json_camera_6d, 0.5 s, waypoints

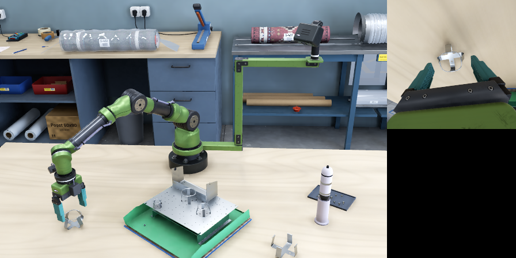R -421 280 1434, 4 90 43, 53 -38 76, 90. Camera 907, -4 -90 -42
{"arm": {"position": [-0.421, 0.280, 1.434], "rotation": [-0.847, -0.200, 0.493, 0.531, -0.380, 0.757], "gripper": 0.090}}

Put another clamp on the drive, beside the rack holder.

{"arm": {"position": [-0.420, 0.316, 1.449], "rotation": [-0.844, -0.196, 0.499, 0.534, -0.375, 0.757], "gripper": 0.090}}
